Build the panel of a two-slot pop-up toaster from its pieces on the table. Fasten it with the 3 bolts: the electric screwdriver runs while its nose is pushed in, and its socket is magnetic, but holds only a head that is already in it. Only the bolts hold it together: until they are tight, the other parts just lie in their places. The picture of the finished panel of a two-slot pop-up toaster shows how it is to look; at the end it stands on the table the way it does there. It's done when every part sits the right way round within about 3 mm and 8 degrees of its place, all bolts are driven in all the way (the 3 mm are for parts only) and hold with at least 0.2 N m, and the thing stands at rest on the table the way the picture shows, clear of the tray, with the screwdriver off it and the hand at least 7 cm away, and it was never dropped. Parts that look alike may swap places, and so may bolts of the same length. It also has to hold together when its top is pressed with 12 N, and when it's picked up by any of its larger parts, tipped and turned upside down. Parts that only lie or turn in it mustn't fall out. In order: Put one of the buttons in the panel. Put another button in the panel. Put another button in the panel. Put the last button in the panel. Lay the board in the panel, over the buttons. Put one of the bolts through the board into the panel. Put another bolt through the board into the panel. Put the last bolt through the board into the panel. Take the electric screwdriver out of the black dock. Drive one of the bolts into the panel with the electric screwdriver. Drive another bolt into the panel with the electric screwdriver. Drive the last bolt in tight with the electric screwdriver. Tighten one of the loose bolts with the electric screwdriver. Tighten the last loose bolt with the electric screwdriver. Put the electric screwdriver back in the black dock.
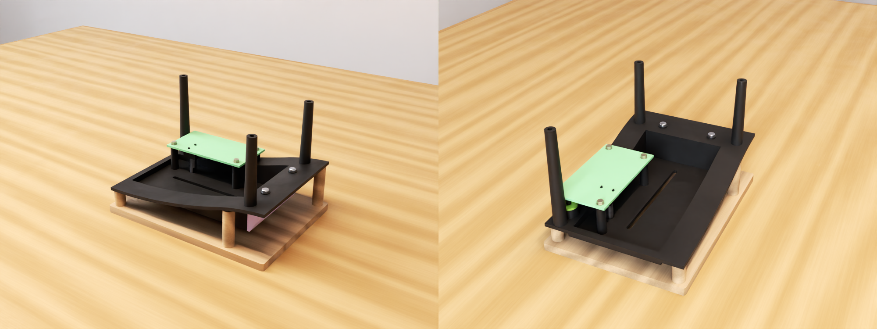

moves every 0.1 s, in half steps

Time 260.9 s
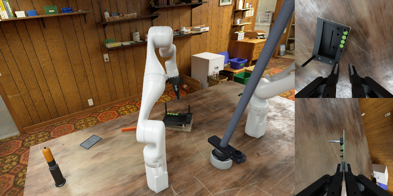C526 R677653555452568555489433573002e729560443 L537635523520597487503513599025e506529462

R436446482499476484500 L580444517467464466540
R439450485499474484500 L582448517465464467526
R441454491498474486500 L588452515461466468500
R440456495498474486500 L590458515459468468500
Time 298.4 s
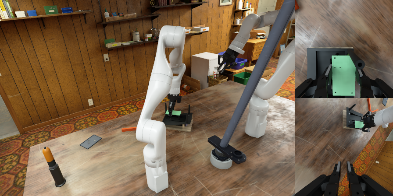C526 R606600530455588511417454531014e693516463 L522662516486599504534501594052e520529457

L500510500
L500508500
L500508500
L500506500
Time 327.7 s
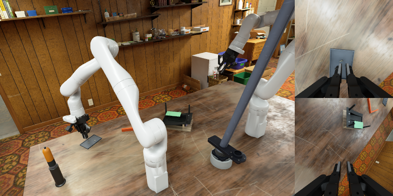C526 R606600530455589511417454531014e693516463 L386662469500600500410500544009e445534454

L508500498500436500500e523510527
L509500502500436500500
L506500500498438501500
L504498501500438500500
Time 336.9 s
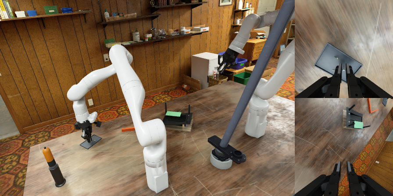C526 R606600530455588511417454531014e693516463 L391670470501600501498501400009e458549474

L500516500500498500500
L502512499e500514508
L500510500
L501508502
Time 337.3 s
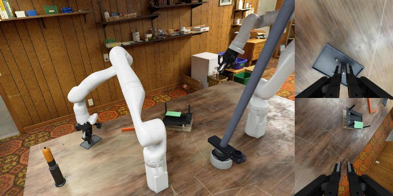C526 R606600530455588511417454531014e693516463 L391673470501600500499500400009e457551476

hold
L500504500
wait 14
L500504500500500500495
L500504500500500500495
L500504500500500500495
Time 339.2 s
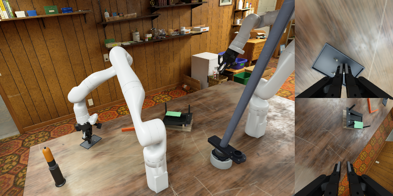C526 R606600530455588511417454531014e693516463 L391673470501600501499501400002e457551476

hold
hold
hold
hold
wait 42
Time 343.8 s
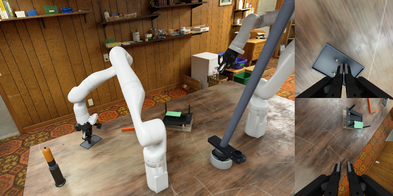C526 R606600530455588511417454531014e693516463 L391673470501600501500501400002e457551476

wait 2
R498498501 L502502499
R492494500498502501500 L502496499
R473484502492506500500 L505482503499504498500
R447474504484510501500 L508458506501510496500
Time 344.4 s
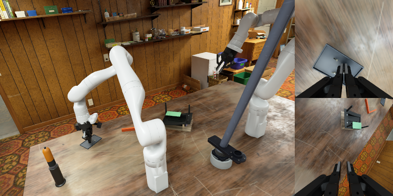C526 R602598531455589509418455535014e690515464 L392670470502600500497500400002e457551475

R425472506478512503500e420460541 L521444515503522491500
R412482506475514501500 L537442520504538486500
R410490506477514501500 L550450527506546484500
R423498502482512501500 L550464527507540483500
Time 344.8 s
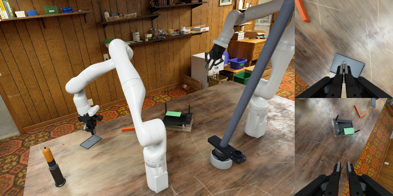C526 R584594532455589498422462550014e672507474 L400659475511599502471506404002e459542469

R436502503484510501500 L547476525508534485500
R442504503485510500503 L544480522506532486500e501488489
R443504505485510500500 L543480525509532487500
R442504503485510500500 L547486525509532487500
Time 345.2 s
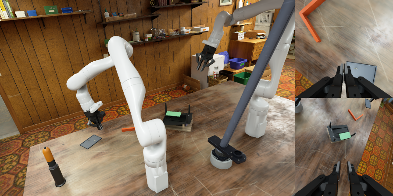C526 R571595532455589491426469560017e661505483 L410655479522598504450514414002e460538466

R442506503485508500496 L545484526511532486500
R440506501487508500500 L548484527511534486500
R432510504485512498500 L554484527514536485500e497492490
R423510502481512499500 L564484533518542482500
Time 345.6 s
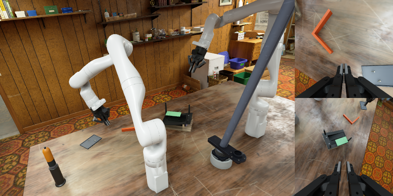C526 R557596533455588484431477568013e656507498 L421651485533594506432528432002e460535464

R416514505479514498500 L570480537520546482500
R405516504476514497500 L577480541523550480500
R396522502475516495500 L585480545530552481500
R396526502475516493500 L585480545533552479500e492498494
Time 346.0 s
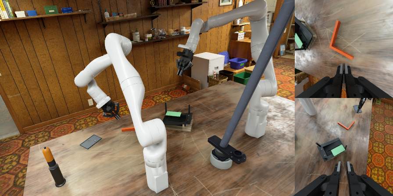C526 R537600534456585472438493578013e643515518 L438647494547588508418547468002e459533461

R396526500475516493500 L581478549535550479500
R396526500475516493500 L584480550535550479500
R395528498475516493500 L584478550538548480500
R397530498474514491500 L583478548542546481500
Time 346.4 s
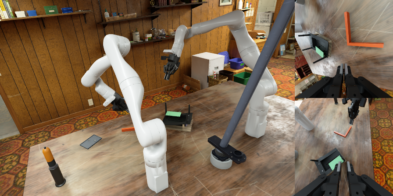C526 R515606534457582461448513584013e623526533 L455642504562578510422561513002e457533460

R398534495474514491500 L581478549544544480500
R401540490476514489500 L582476550544544480500e488514510
R408546486476514489500 L580474551547540482500
R420550483478514490500 L576468552549538481500
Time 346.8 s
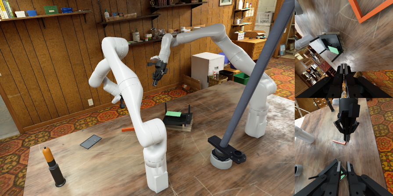C526 R495615532460577450458533585013e601542541 L472637514575565512441559555002e455535461

R439544485483512493500 L570466552549536483500
R463528488488506495500 L561460549549532483500
R484512496 L545462539540524486500e490514507
R496504499498502501500 L526476524524514491500
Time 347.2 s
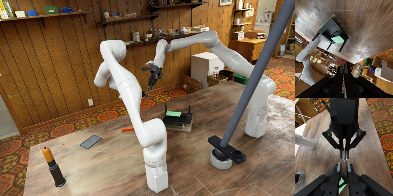C526 R488620530461575446463540583013e591551542 L484630523584553513461542582002e452538463

L514488512511506495500
L504496505
hold
R500498500
hold
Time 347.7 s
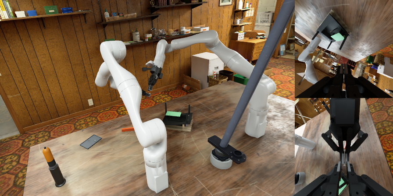C526 R488620530460574446463541584013e592551543 L485629524585551513463540584002e452539464

hold
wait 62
R500504500
R498508499
R496514495
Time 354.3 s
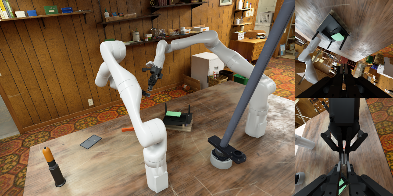C526 R488621530460574446463540584013e591551543 L485629524585551513463540584002e452539464

R495518489
R495518489
R496514493
R499508498500500500500
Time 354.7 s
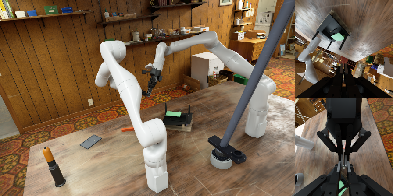C526 R487624528460574446463541584013e591552543 L485629524585551513463540584002e452539464

R499504498
hold
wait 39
R500500500500500500487
hold
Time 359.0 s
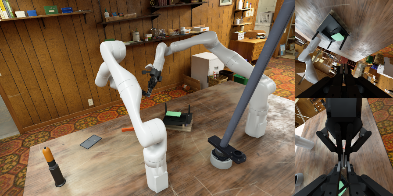C526 R487625528460574446463541583013e591552543 L485629524585551513463540584002e452539464

hold
hold
hold
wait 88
L500500500502500499505
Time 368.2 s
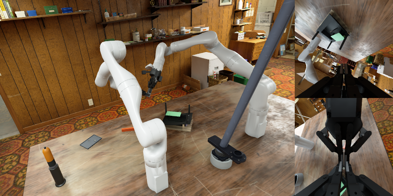C526 R487625528460574446463541583006e591552543 L485629524585551513463540584002e452539464

L500500500502500499503
L500500500500500500500
R501498502 L498500499
R501494504 L493502496
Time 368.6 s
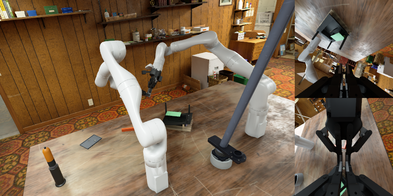C526 R487625528460574446463541583006e591552543 L485629524585551513463540584008e451539463

R505486509501504496500 L480504489494496502500
R510474514500512487500 L463504482484488503500
R516472512500524479500 L452498479471480502500e507490494
R522480504501534468500e492440446 L446496479461472503500
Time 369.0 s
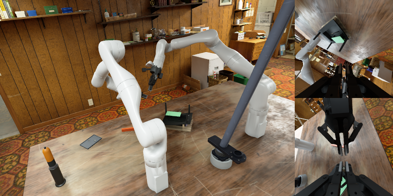C526 R489620531462578450474543586006e591548540 L478629521583554514456548576008e451538462

R527494494501542462500e483426422 L447496478456468505500
R529500487505548461500e480422406 L447498476454464506500
R531510486507552462500e479428402 L446500474454462506500
R530516481506552465500e475440397 L446506473454460506500
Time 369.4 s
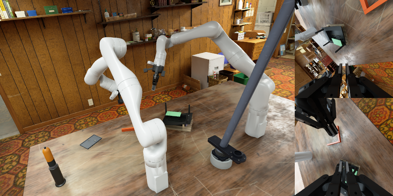C526 R495621529470588463517543589006e587533522 L466629516577562516438566542008e453535460

R529518479509554466500e470450394 L446510473454458506500
R527518479510554470500e469460390 L448510474456458505500
R527520479512554471500e466470389 L448510472457458504500
R528520481513556473500e465480391 L447512470460456506500
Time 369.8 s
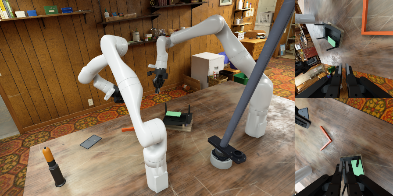C526 R501625525479595478559530575006e581524500 L455630510570569517430571498008e454533459

R525522480513558475500e463490390 L447514470462454505500
R524524482514558477500e461500391 L450514471462454505500
R524526482515556479500e459510391 L448514472464454505500
R522526483518556482500e459518391 L450514473466454504500
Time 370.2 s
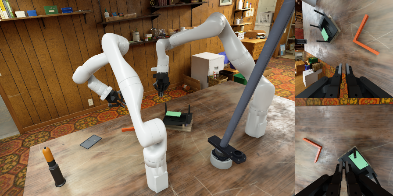C526 R507630522488599494589513545006e573524478 L444633504561577519436562456008e456532459

R521528481518556484500e456530388 L451518471468454504500
R520532483521556485500e450544383 L453518470467452502500
R520534483521556487500e447560380 L451520471468450504500
R516534485522558489500e445578379 L449522469470448503500
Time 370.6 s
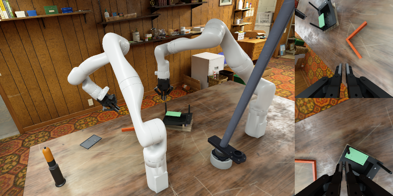C526 R511636518499599510600501505006e564532454 L434637498552583521457546422008e457533460

R515536489525558492500e441598382 L449522469470446503500
R510540493522550496500e451592408 L446522468470444503500
R507544496516536497500 L450522471472442504500
R505548503510522497500 L449526469474442504500
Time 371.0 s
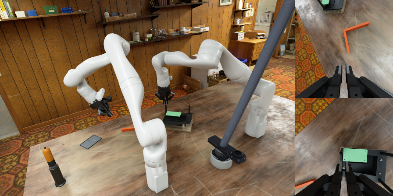C526 R514643516508597524595499469006e554549435 L423642492542588522493527404008e457534462

R502554501 L449526469476442503500e503516518
R502552499 L451528469478440503500
R502548499 L450528471480440504500
R500536500 L451532469482440501500
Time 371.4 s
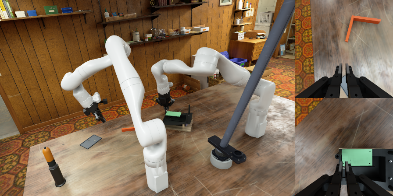C526 R515654516510596525594499465006e551555434 L412647486531592523536511407008e457537465

R500522500 L453534470484440501500e496524522
R500510500 L455536470484438503500
L459540475486438502500
L462544478489438503500
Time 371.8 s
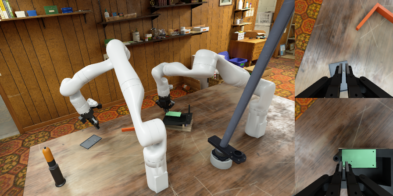C526 R515657516510596525594499466006e550556434 L402655480519595524573502432008e456543469

L470546482490442503500e504532526
L478536488492454502500
L488524493496472501500
L493510498499488502500
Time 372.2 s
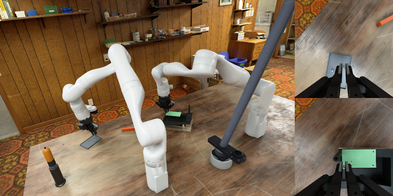C526 R515657516510596525594499466006e550556434 L397663477510597523592500460008e456548473

L499504498
hold
L500500500500500500500
hold
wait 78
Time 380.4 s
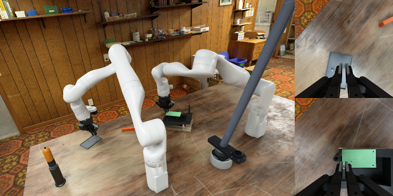C526 R514657516510596525594499466006e550556434 L397664477510597523592500461008e457549473

R500502500501500502500
R500506500
R500508500
R500506500499500502500
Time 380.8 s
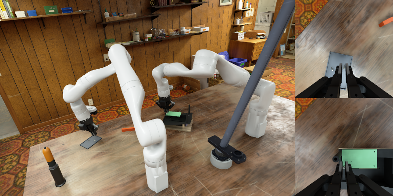C526 R514658516509596525594500466006e550556434 L397664477510597523592500461008e457549473

R500504500
hold
hold
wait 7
R502502499
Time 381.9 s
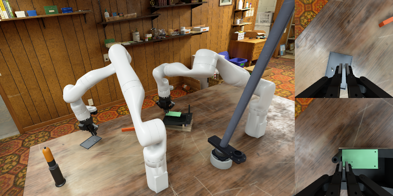C526 R514659516508597525594501465006e550556434 L397664477510597523592500461008e457549473

R502502499499500502500
hold
hold
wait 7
R500502500
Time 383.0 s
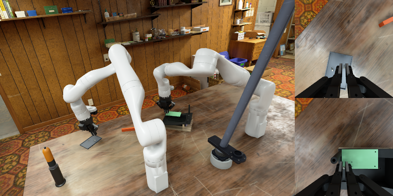C526 R515659516507597524594502465006e551555434 L397664477510597523592500461008e457549473

R500504500
R500506500
R500504500
R500504500
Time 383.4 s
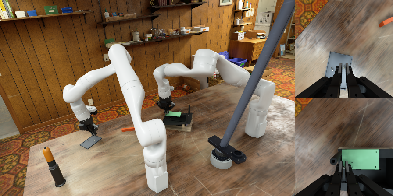C526 R515660516507597524594502465006e550556434 L397664477510597523592500461008e457549473

R500504500
R500506500
hold
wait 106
R500500500500500500514
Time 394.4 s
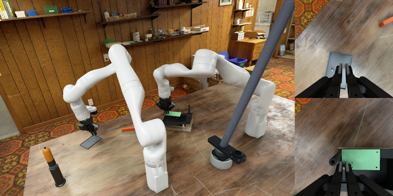C526 R515661516507597524594502465006e550556435 L397664477510597523592500461008e457549473

R500500500500500500506
hold
hold
R500498500 L500502500498500501500
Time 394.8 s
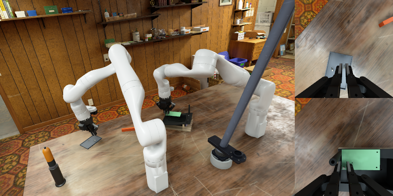C526 R515661516507597524594502465012e550556435 L397664477510597523592500461008e457549473

R500494500 L500506500494500502500
R500482500 L502514501487502506500
R500470500 L503524503476506511500
R500466500 L504530505472506512500
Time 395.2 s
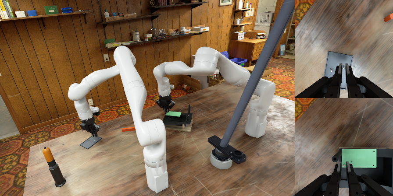C526 R515656516507597524594502466012e551554435 L397667478505599511591500459008e462552478

R500476500 L501528504476504511500
R499486498 L500524500483502507500
L501518502491502505500
L499512498
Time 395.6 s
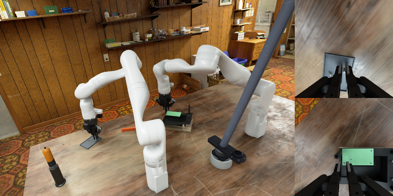C526 R515653516507597524594502465012e552552435 L397672478500600501590500457008e468559483

L502510499
L500508500
hold
L500504500
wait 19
L500504500500500500495
hold
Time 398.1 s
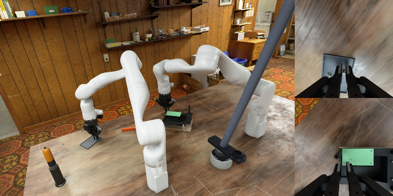C526 R515654516507597524594502465012e552552435 L397673478500600501590500457008e468560484

hold
hold
L500498500
Le501508504
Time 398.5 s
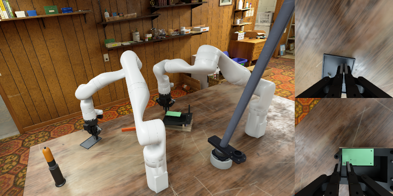C526 R515654516507597524594502465012e552552435 L397673478500600501590500457002e469560484

hold
L500506500
hold
hold
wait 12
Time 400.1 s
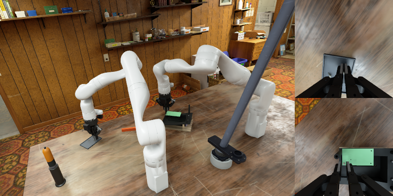C526 R515654516507597524594502465012e552552435 L397673478500600501590501457002e469560484

hold
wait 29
R500500500498498501500 L501502498
R500498500496494501500 L501498498
R498492501492486500500 L504484499499504498500
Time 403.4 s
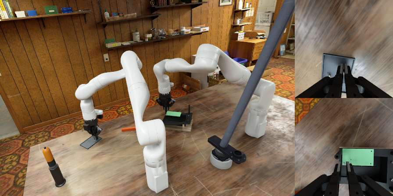C526 R515653516506597522595501469012e553551436 L398673478500600501590500457002e469560484

R497482497482470501500e525434570 L506462500499510498500
R493472496472458504500e542404613 L511446501501520498500
R491468497469452507500e549408629 L522446497500536494500
R487470491469450509500e549430627 L532448495500548492500
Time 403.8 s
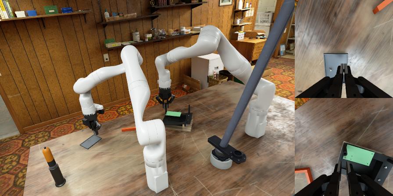C526 R513649515499600504600501499012e560536455 L401662477503600501580498440002e470552480

R485470492470450511500e548446625 L543454496502554491500
R483470493471450515500e546462624 L549460496501556489500
R483472493472450517500e545474620 L553464495503556489500
R483472491473450521500e544486618 L555466494503556491500
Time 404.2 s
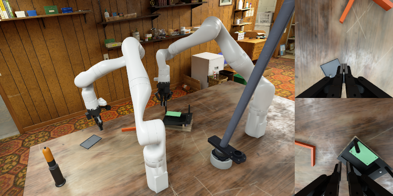C526 R509643513491598482593515534012e569527480 L411653476510599500549495413002e474542474

R483474491473452523500e541496615 L557468493505556490500
R482476489474452525500e538508612 L560470497505556490500
R480480489473454529500e536520612 L557472495505556490500
R480480489474456531500e536528612 L562476498507556489500
